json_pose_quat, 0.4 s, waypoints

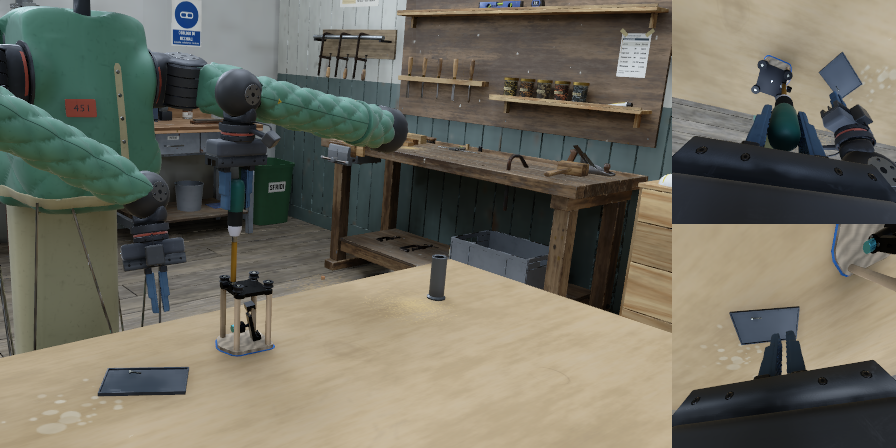R 602 -66 883, 30 0 -96, 32 94 10, 8. L 604 90 1065, -1 -1 -100, 3 -100 0, 34. Camera 1699 -584 1344, -74 63 -24, 64 77 5
{"right": {"position": [0.602, -0.066, 0.883], "rotation": [0.148, 0.169, 0.974, 0.024], "gripper": 0.008}, "left": {"position": [0.604, 0.090, 1.065], "rotation": [0.002, 1.000, 0.016, -0.006], "gripper": 0.034}}

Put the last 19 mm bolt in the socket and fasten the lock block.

{"right": {"position": [0.608, -0.085, 0.852], "rotation": [0.088, -0.131, 0.987, 0.001], "gripper": 0.009}, "left": {"position": [0.604, 0.090, 1.067], "gripper": 0.024}}
